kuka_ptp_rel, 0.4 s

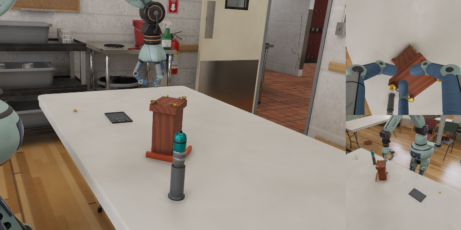R joints 8 32 96 5 45 23, 543 -66 241, 8 4 -100, 83 -56 4, 26, tips 0 -21 133, 18 10 133, -18 10 132. Torso joints 321. Base. Camera 1 -1100 494, 50 82 -29, 86 -51 6

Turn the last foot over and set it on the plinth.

PTP_REL {A1 0.26, A2 0.05, A3 -0.07, A4 0.20, A5 0.06, A6 -0.39}
GRIP(26.1)
SET_base({forward 26.7, left 61.1, turn_left 0.08})
